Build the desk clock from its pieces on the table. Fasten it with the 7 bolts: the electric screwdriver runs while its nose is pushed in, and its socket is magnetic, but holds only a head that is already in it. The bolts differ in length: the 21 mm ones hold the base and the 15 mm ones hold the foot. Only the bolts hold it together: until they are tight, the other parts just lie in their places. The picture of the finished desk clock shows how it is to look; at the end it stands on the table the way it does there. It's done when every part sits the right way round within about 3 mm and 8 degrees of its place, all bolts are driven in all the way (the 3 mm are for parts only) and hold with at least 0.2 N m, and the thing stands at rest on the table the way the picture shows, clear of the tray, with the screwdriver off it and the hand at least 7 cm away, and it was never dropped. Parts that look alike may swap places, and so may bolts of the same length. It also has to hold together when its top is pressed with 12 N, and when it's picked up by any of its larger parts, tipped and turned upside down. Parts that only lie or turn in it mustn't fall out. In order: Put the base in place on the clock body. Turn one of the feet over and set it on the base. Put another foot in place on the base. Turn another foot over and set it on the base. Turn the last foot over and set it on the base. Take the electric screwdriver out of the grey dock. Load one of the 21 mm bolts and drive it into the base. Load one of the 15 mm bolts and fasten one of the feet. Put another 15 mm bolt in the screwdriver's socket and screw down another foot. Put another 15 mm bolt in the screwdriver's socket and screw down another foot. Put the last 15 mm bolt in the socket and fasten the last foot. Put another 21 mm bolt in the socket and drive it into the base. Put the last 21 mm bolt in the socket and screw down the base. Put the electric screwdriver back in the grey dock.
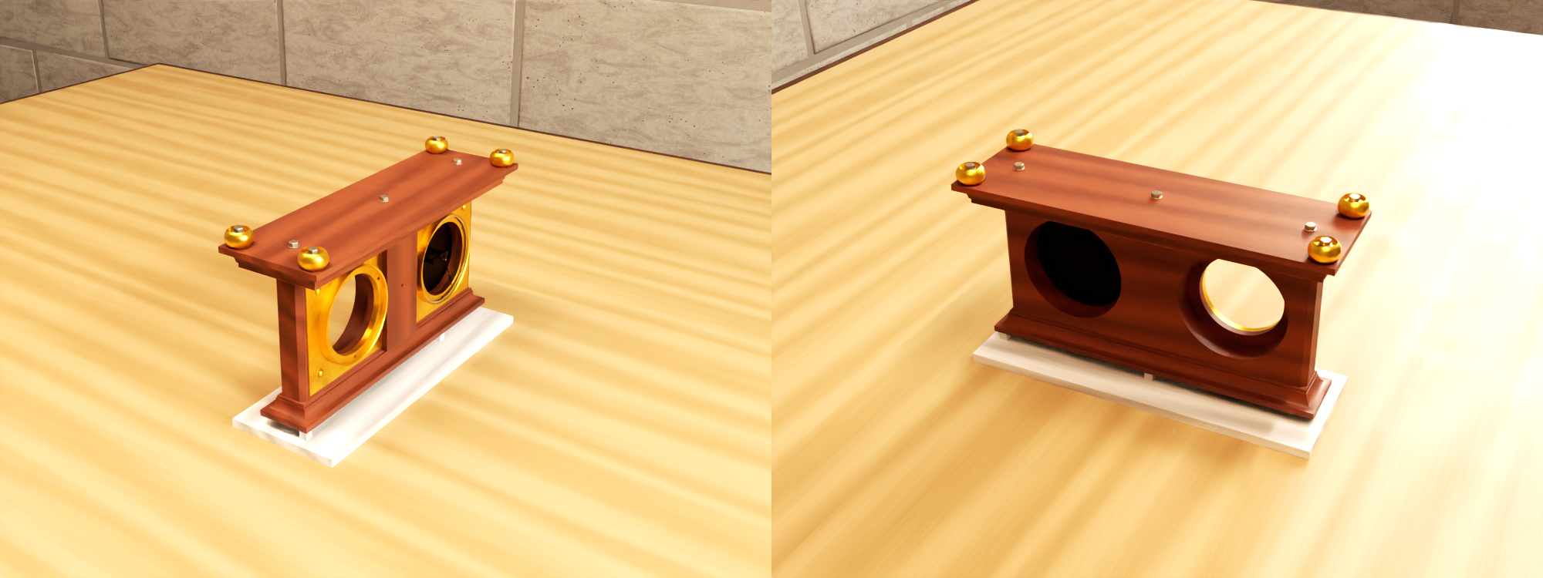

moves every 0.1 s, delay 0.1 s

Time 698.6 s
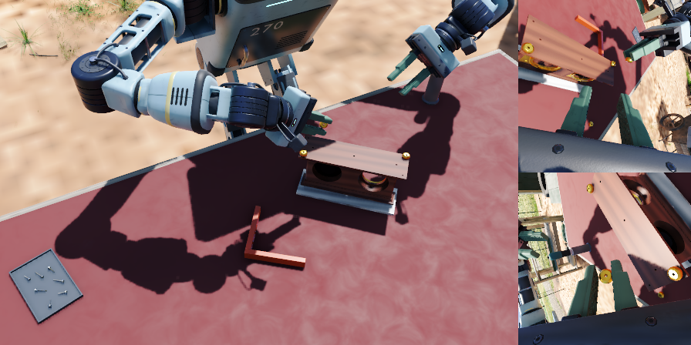C549 R535691452574556537462580453017e421665455 L576681474428551453432436536032e650663567

R484506506473478492500 L531493524
R485506506472478492500 L525495519
R485507506472477492500 L519496515
R486509507473477493500 L513498510
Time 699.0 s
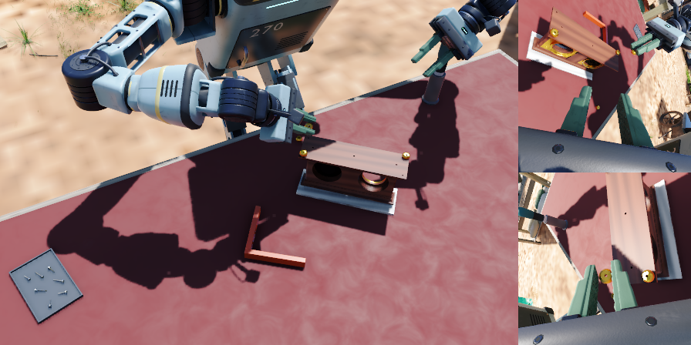C549 R528694454570563534493554416017e416665458 L590678485428551454432436536032e652663582

R488509508475477493500 L508499506
R491510508477478494500 L504500502
R493510507480481495500
R499511507485485496500 L500500500
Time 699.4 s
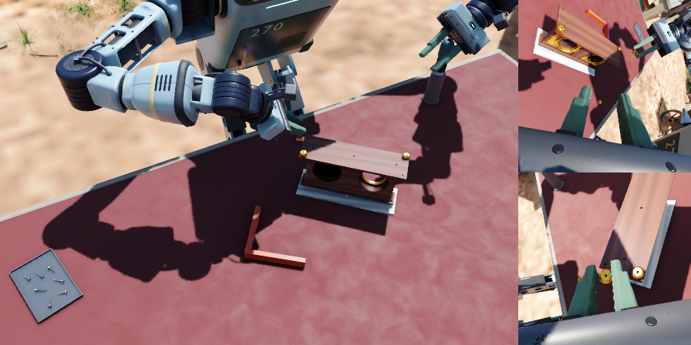C549 R522698458565568532529517406017e412667460 L594677488428551454432436536032e653663586

R504512506490490497500e503501498
R506511505495495499500
R505507503
R503503502
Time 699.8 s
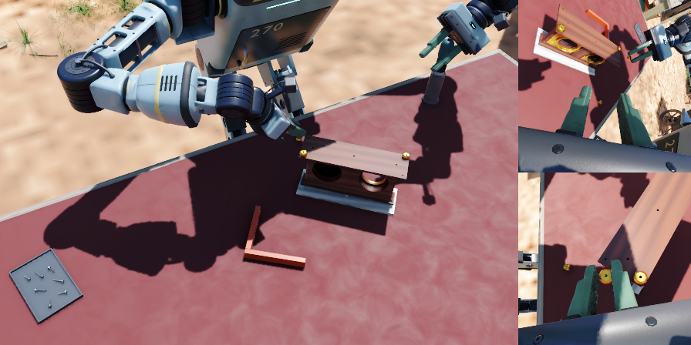C549 R523703460563571531545500410017e413668459 L594677488428551454432436536032e653664586

hold
R500500500
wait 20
R501501500
R503501501
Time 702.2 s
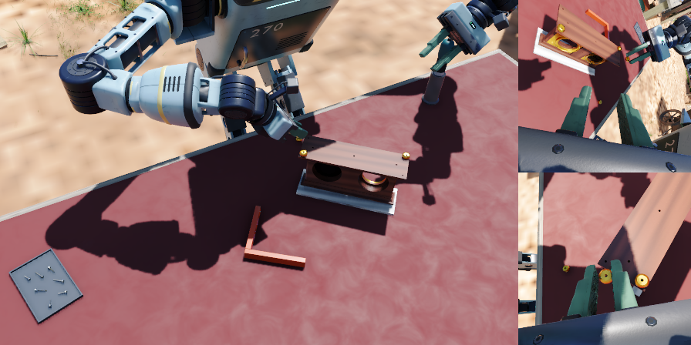C549 R524704461563571531544500410017e414669459 L594677488428551454432436536032e653664586

R505501503
R506502503
R505502502
R504501502
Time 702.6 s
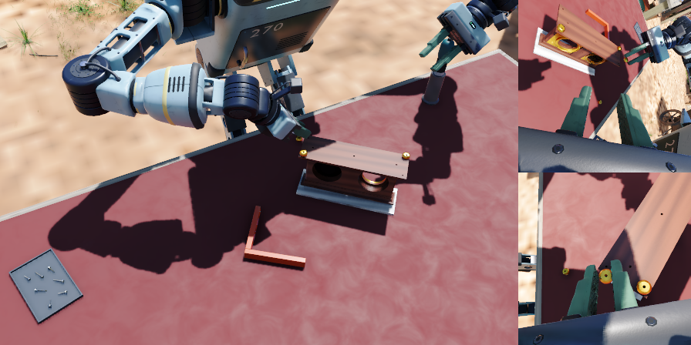C549 R526705462563571532544500410017e415669458 L594677488428551454432436536032e653664586

R505501502
R505502503
R505502502
R505502502
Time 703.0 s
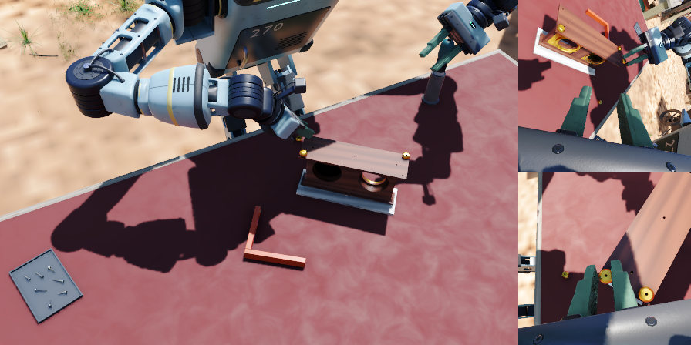C549 R528705463563571531544500410017e417669457 L594677488428551454432436536032e653664586

R504503502
R503504502
R503504502
R502505501
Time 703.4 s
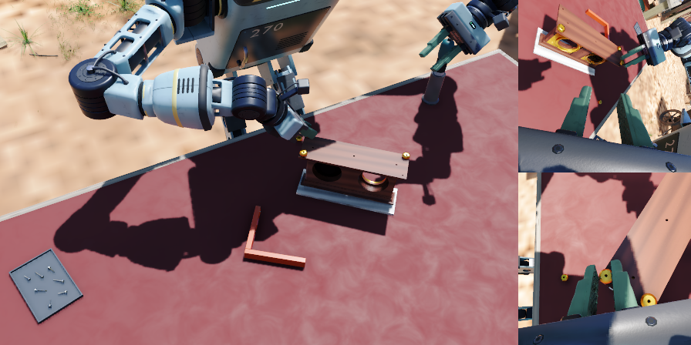C549 R530707464563571531544500410017e419670457 L594677488428551454432436536032e653664586

R501506500
R500506500
R499505500
R500500500
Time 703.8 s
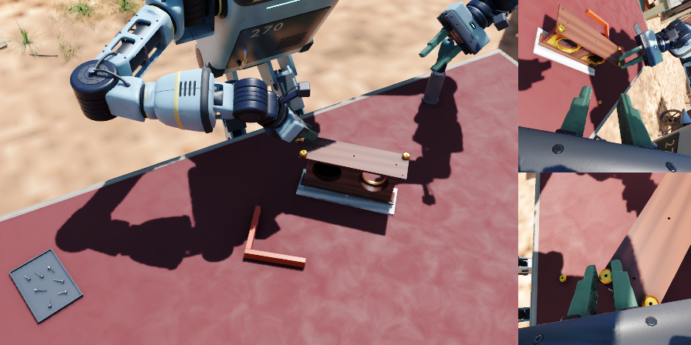C549 R530709464563571531544500410017e419671456 L594677488428551454432436536032e653664586

hold
hold
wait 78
R499500500
R499501500
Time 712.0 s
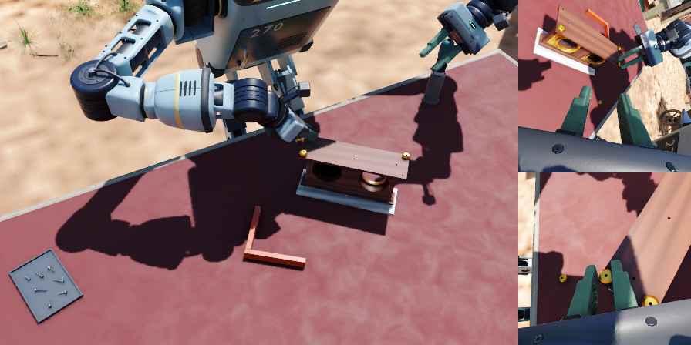C549 R530709464563571531544500410017e419671456 L594677488428551454432436536032e653664586

R499502500
R499503500
R500500500
hold
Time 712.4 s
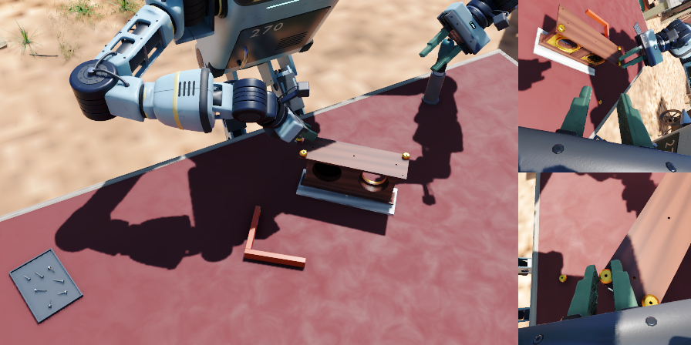C549 R530709464564571531544500410017e419671457 L594677488428551454432436536032e653664586

hold
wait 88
R499501500
hold
R500502500
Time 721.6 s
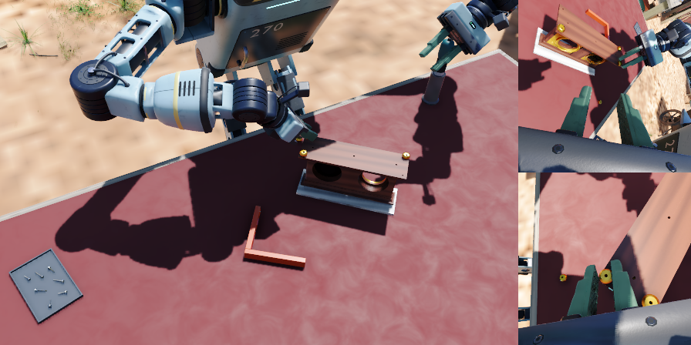C549 R530709464563571531544500410017e419671457 L594677488428551454432436536032e653664586

hold
hold
hold
R500502500
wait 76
R500502500500500500515
R500501500500500500513
R500498500
R498494499
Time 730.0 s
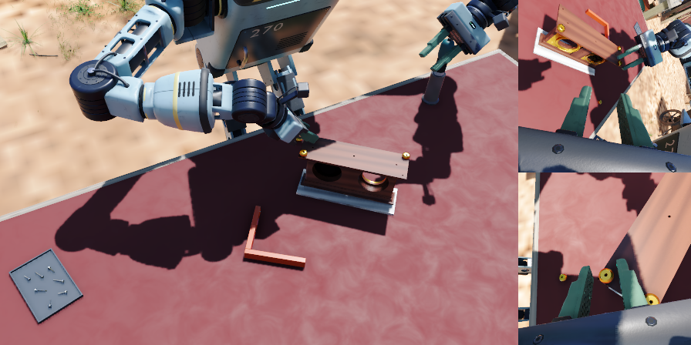C549 R530709464563571531544500410030e419671457 L594677488428551454432436536032e653664586

R495488498
R491480496500499500500
R486476500500496501514
R482476511500491501500
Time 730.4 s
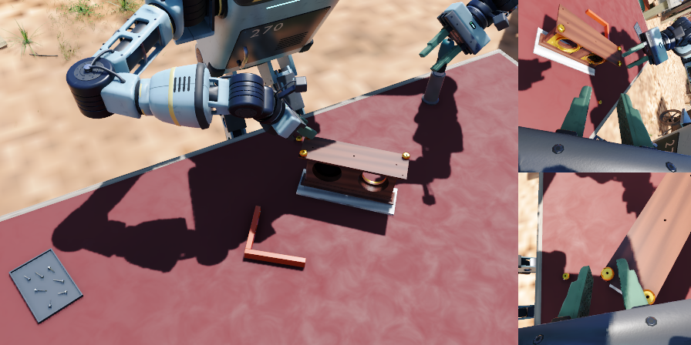C549 R528704463563571532545500411030e417669457 L594677488428551454432436536032e653664586

R481485523500486500500
R484506532500485500500
R488527534500487500500
R493539530500492500500e495512504
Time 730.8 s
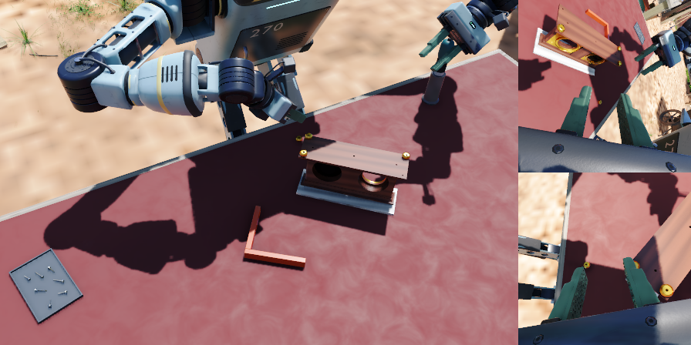C549 R520699472556571542560500420044e413668459 L594677488428551454432436536032e653664586

R496545526501496500500
R499546522
R502546518
R505541515
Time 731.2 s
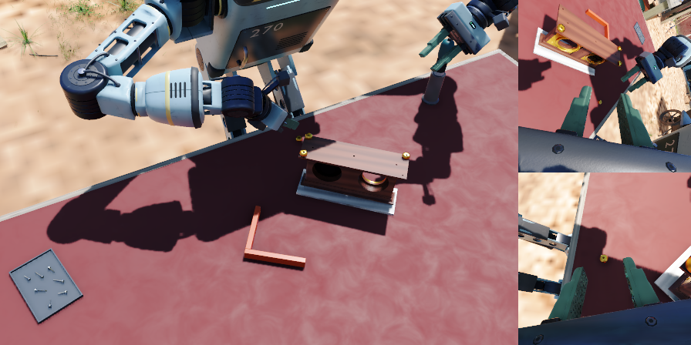C549 R518717483553571547566500425044e412675461 L594677488428551454432436536032e653664586

R506533512e508512498
R507526510
R507519508
R507512506
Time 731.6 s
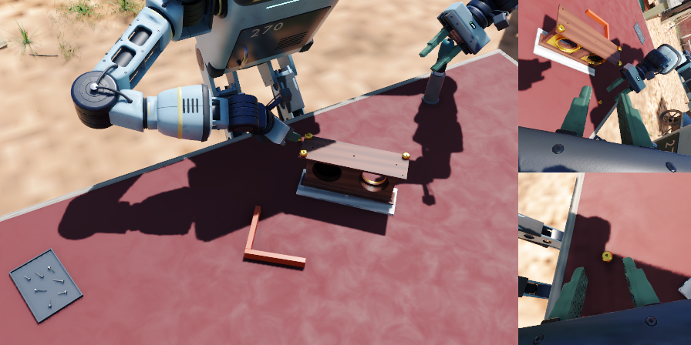C549 R520733489553571547566500425044e415682460 L594677488428551454432436536032e653663586

R505506503
hold
hold
hold
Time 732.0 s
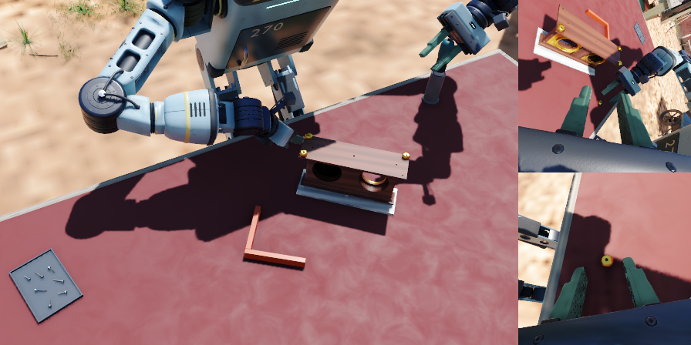C549 R523736491553571547566500425044e418684460 L594677488428551454432436536032e653663586

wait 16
R501501501
R503502502
R504502503
R505502503
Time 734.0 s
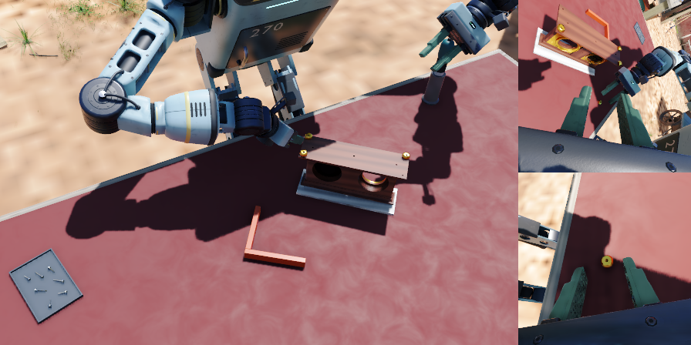C549 R523736491553571547566500425044e418684459 L594677488428551454432436536032e653664586

R505502503
R504502503
R504502503
R504502503
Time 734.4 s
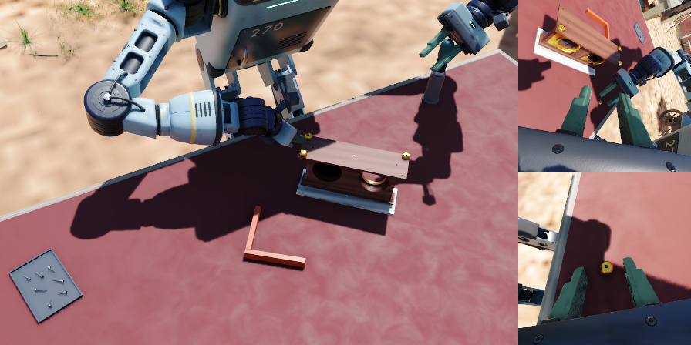C549 R525737493553571547566501425044e421685459 L594677488428551454432436536032e653663586

R504502503
R504503503
R503503502
R503504501
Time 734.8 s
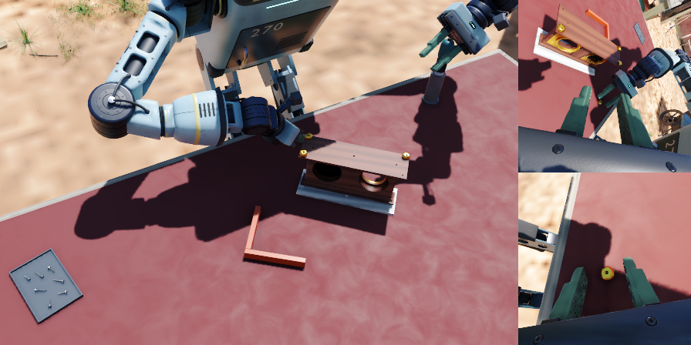C549 R527738494553571547566500425044e423687458 L594677488428551454432436536032e653663586

R502505501
R501506501
R500505501
R500503500
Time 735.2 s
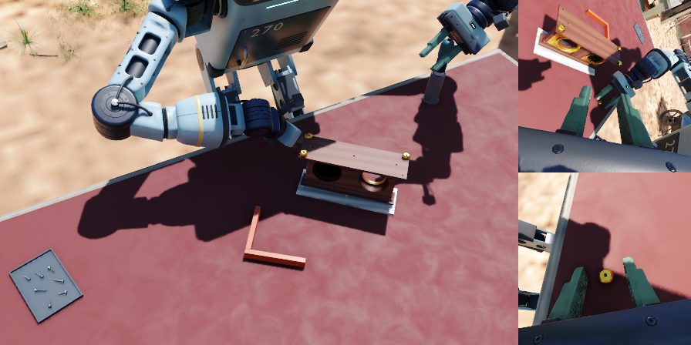C549 R528741495553571547566500425044e424688458 L594677488428551454432436536032e653663586

R500502500
R500502500
R500500500
hold
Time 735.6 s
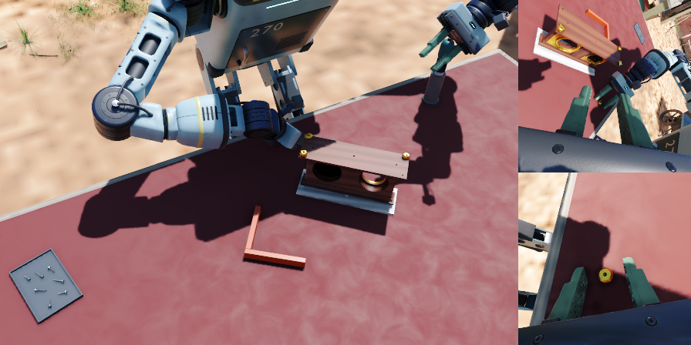C549 R528741495553571547566500425044e424688458 L594677488428551454432436536032e653663586

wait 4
R500500500500500500460
R500500500500500500460
R500500500500500500466
hold
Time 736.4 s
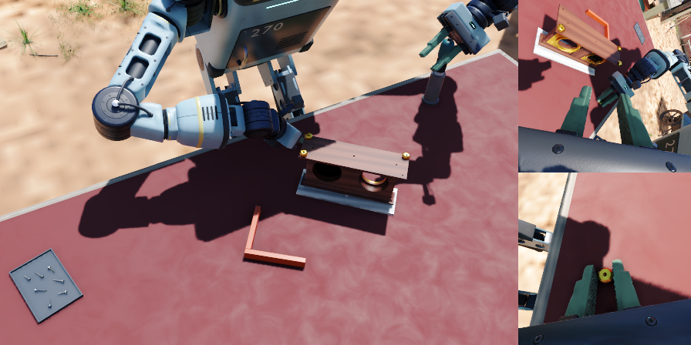C549 R528741495553571547566500425017e424688458 L594677488428551454432436536032e653664586

hold
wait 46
R500495500 L499500500498502499500
R499490500 L499500500495504497500
R494482498 L497500499490508494500
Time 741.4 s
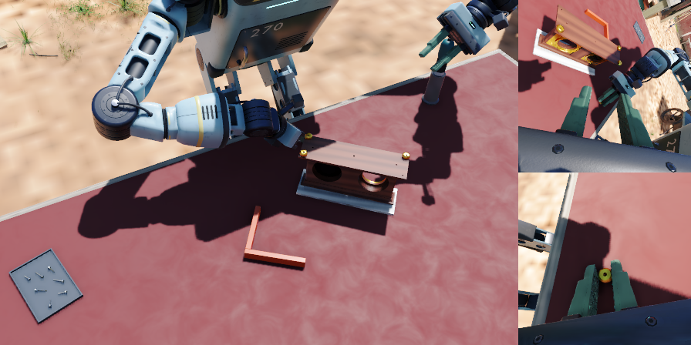C549 R528740495553571547566500425016e424688458 L594677488427551454432438539032e653664586

R487476494 L495500499485512492500
R476472488499499499500 L493500498480516490500
R469471483497497497500 L492500498476518488500
R473472481492491492500 L491500498473520487500
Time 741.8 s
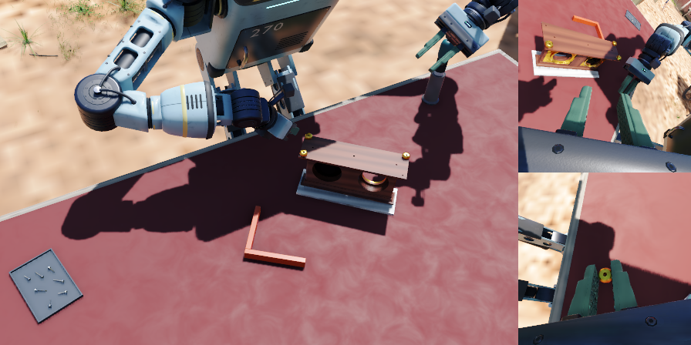C549 R520729491553571546567498425016e416682460 L591677487425550456435461565032e653666584

R483476481486485486500 L490500498472521486505e499505492
R498480484482482483500 L490500498471520486500
R510483488480481482500 L490500498471520487500
R519485491479480482500 L489502497472520488497
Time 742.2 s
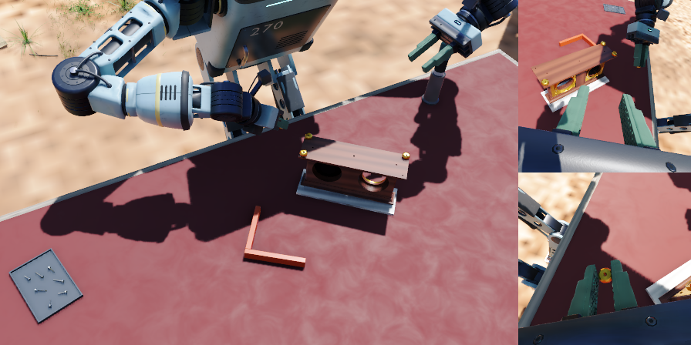C549 R515719483558569543578468446016e406676465 L587677486422548459456507590037e652668581

R524486493478481482500 L488501496471520488500e499507489
R527486495479482483500e518503488 L487501496471519488500
R528484496479482484500 L485500497471518488500
R529484496479483484500 L482501496472517489500
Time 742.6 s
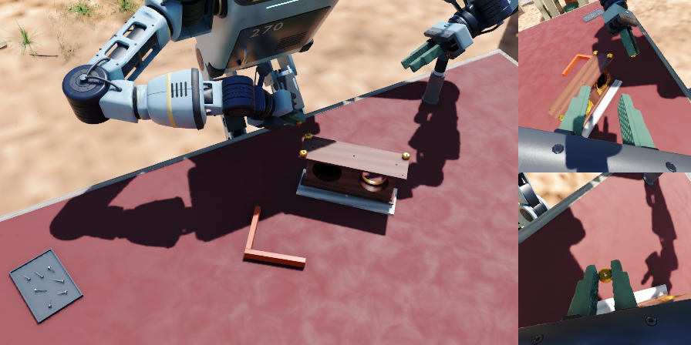C549 R526712480564566539575436485016e412678461 L581677485419545462489551585034e651672576

R529485497479484484500 L479504494474516490500
R529482497478485485500 L473505491482511494500
R529480498478485486500e524497488 L467507489492505497500
R528479498478485486500 L470509490
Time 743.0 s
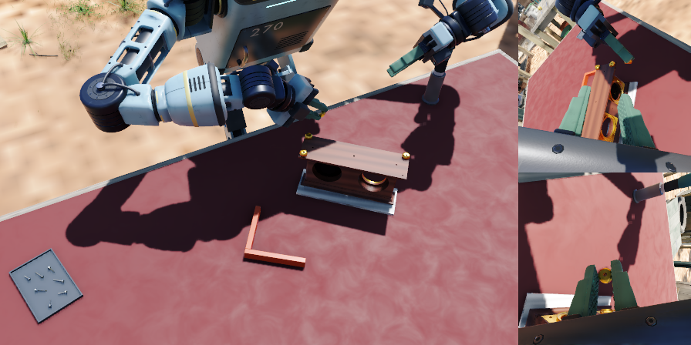C549 R539705479570562535557422526016e422679456 L571679481417544464512576564034e649677569

R526477497479486487500 L477509491
R522475497480487488500 L484507493e497501489
R517476497482489490500 L490504496
R512479497485491491500 L495502498
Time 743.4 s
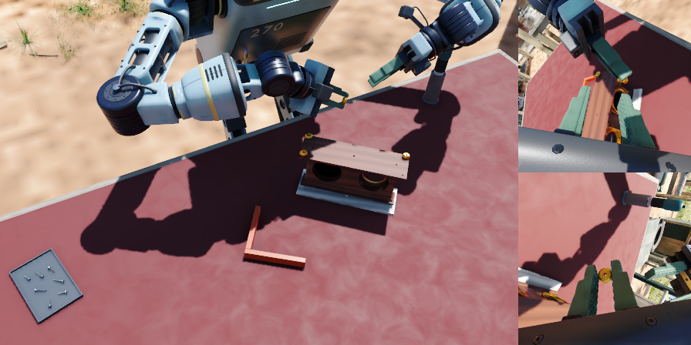C549 R549695478575559532533426559016e432677452 L561683478418544464513576564034e647679560

R508482498489493493500
R505487498493496495500
R502491498496498498500
R500496498498499499500
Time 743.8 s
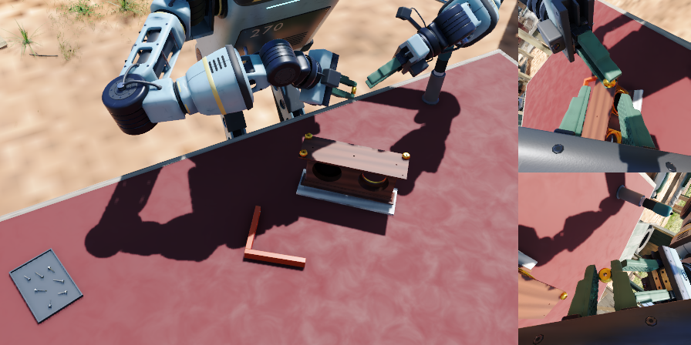C549 R552688477577556530520434572016e436675451 L561683477418544464513576564034e647679559

R500499499
R500500500500500500500
hold
hold
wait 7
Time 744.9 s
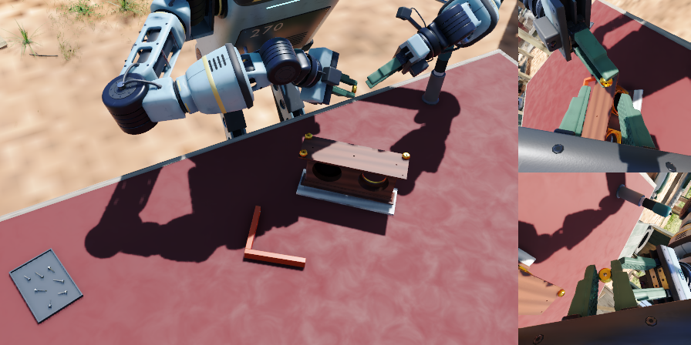C549 R552687477577556530519435573016e436675451 L561683477418544464513576564034e647679559

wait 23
L497502499
L493504497
L489506496
L488507495
L490506496
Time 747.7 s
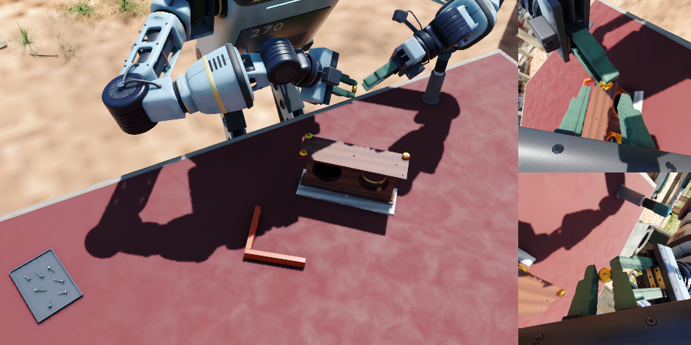C549 R552687477577556530519435573016e436675451 L558685476418544464513576564034e646680557

L493504497
L494503498
L496502498
L498501498
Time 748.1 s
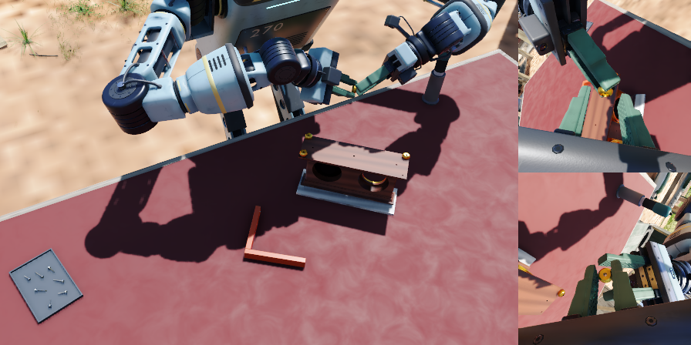C549 R552687477577556530519435573016e436675451 L554687475418544464513576564034e644681555

L498501499
hold
hold
L500500500500500500466
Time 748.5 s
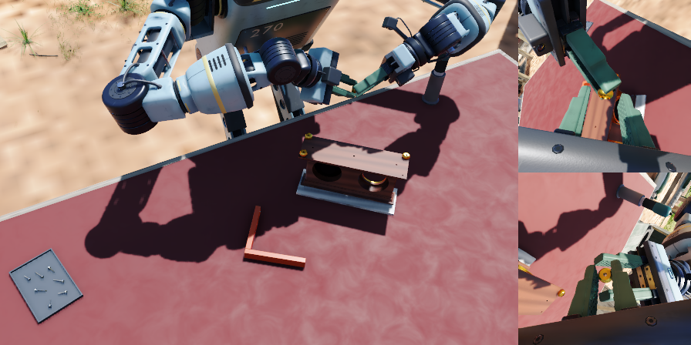C549 R552687477577556530519435573016e436675451 L553687474418544464513576564034e644681554

hold
hold
hold
hold
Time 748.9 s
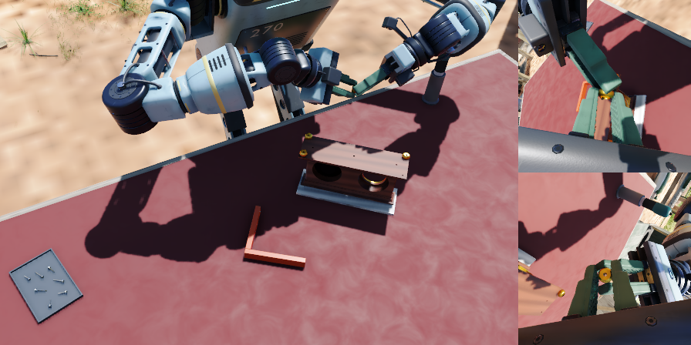C549 R552687477577556530519435573016e436675451 L553687474418544464513576564017e644681554

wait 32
R500500500500500500515
hold
hold
hold
R498499499 L502499500
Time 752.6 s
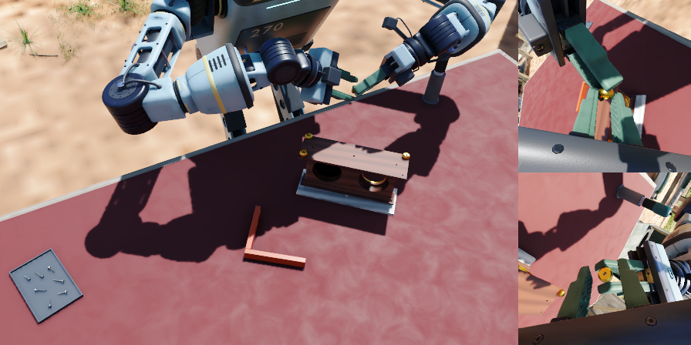C549 R552687477577556530519435573031e436675451 L553687474418544464513576564017e644681554

R494496498e493494501 L506496502
R488491495 L512495503498500498500
R480485493 L519495501494501493500e506489510
R471480491 L521497496489502486500
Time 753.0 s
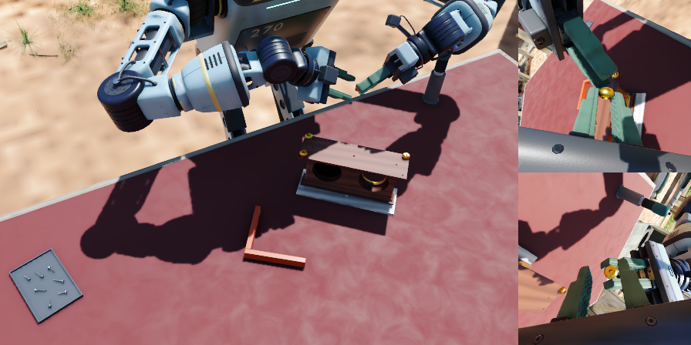C549 R550685476577556530519435573031e433673451 L556686475418545464514576563017e645680556

R463475491 L520502489484503478500
R458471492 L518507483481504474500
R455468493 L516508479480505472500
R457470495 L514509478481506471500e497484487
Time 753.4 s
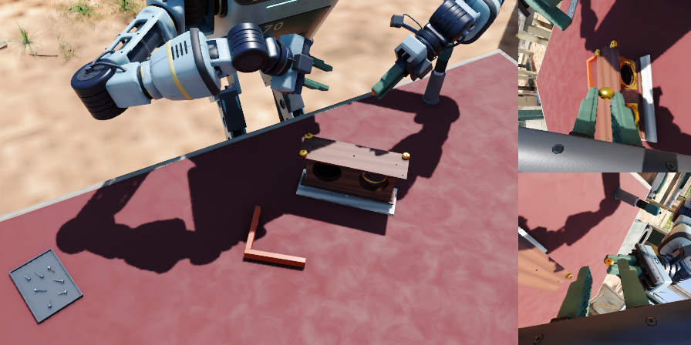C549 R534674472577556529519435573031e419669456 L565687471432558456540581544017e646674556

R461473497e470488519 L513510477482506470500
R467477498 L513510476484506470500
R473481499 L513511476485507469500
R480487499 L512513476486507469500
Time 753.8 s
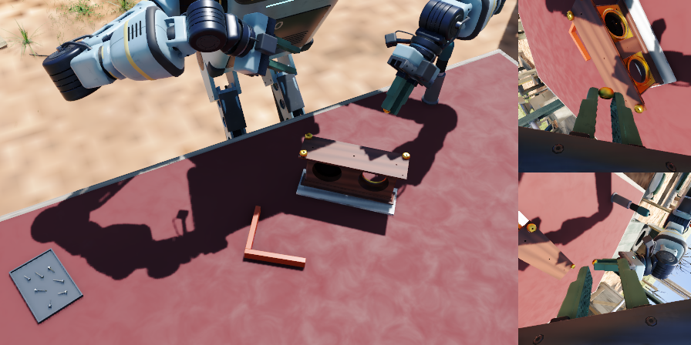C549 R517662470577556529519435574031e406664464 L571691461456570443576562518017e644667550

R488490499 L511512476488507470500
R493495499 L510512476490507471500
R497498499 L509513476492506474500
L506514477494505480500
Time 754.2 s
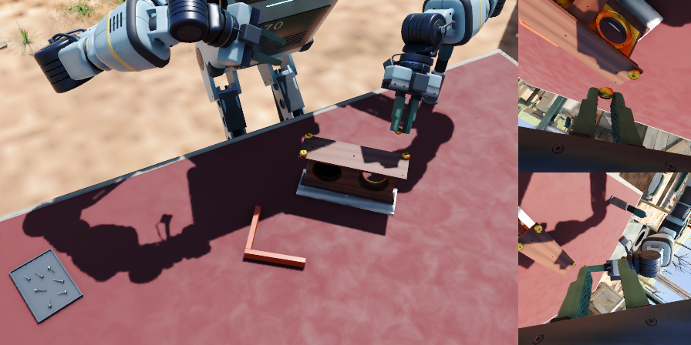C549 R510658470577556530519435573031e402663468 L576696450483573434598522499017e639664541

L504515480496503487500
L502514484498501493500
L500510489499500497500
L499506494
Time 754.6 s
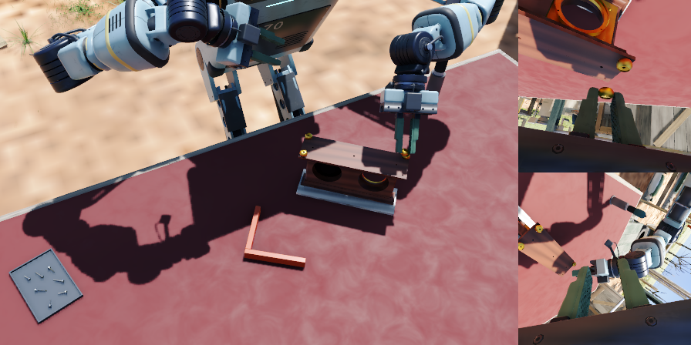C549 R510658469577556530519435573031e402663468 L578703441496571430600500494017e634665535

hold
hold
hold
hold
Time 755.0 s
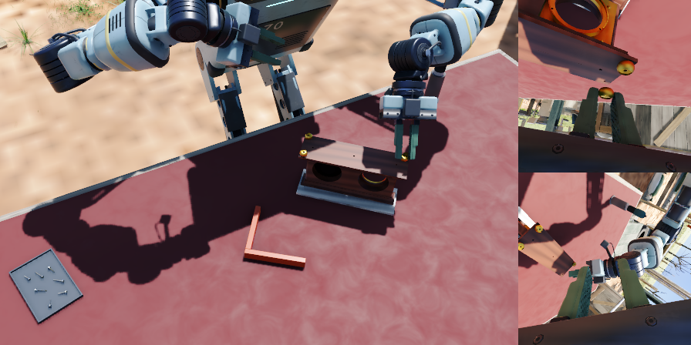C549 R510658469577556530519435573031e402663468 L578704439496571430600499494017e634666534

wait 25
L500500499
L500501497
L499501495
L499502495
L499502495
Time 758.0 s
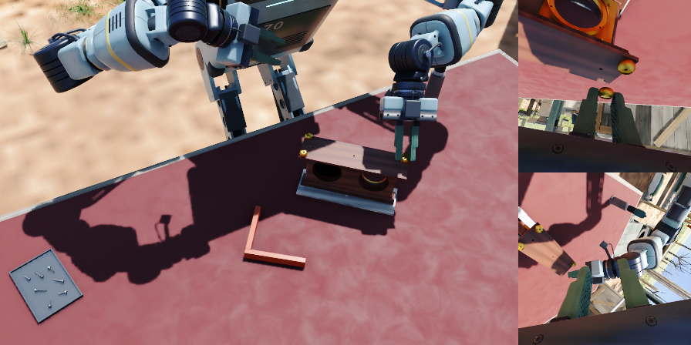C549 R510658469577556530519435573031e402663468 L578704438496571430600499494017e633666533

L500501495
L500501495
L500502494
L499502494
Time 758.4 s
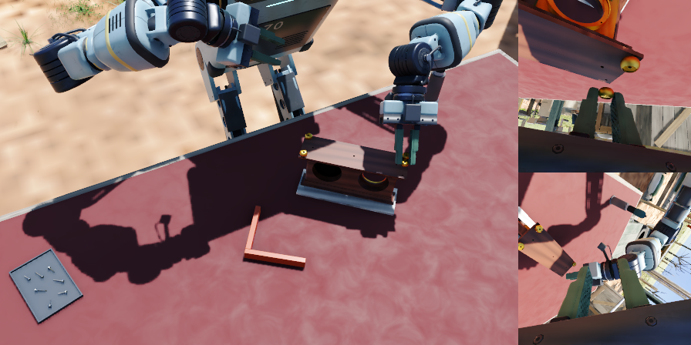C549 R510658469577556530519435573031e402663468 L578705436496571430600499494017e632666532

L499502495
L499503496
L500504496
L500504496
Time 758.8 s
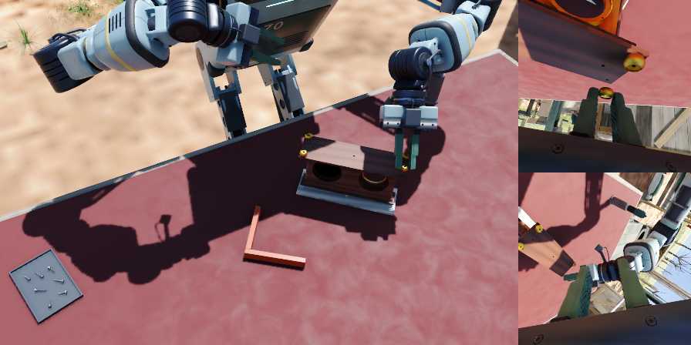C549 R510658469577556530519435573031e402663468 L577706434496571430600499494017e630667530

L500504498
L500505499
L500505500
L500505500
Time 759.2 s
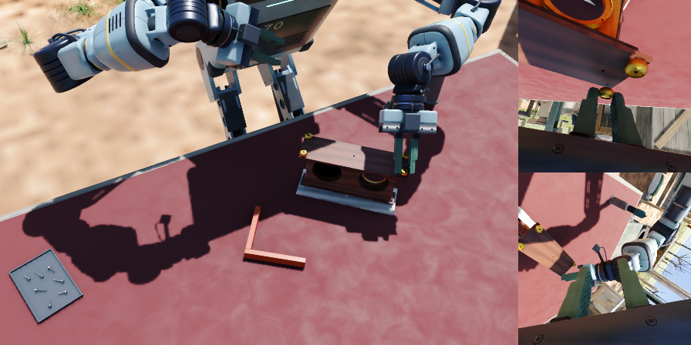C549 R510658469577556530519435573031e402663468 L577708433496571430600499494017e630668530

L500504500
L500503500
L500500500
hold
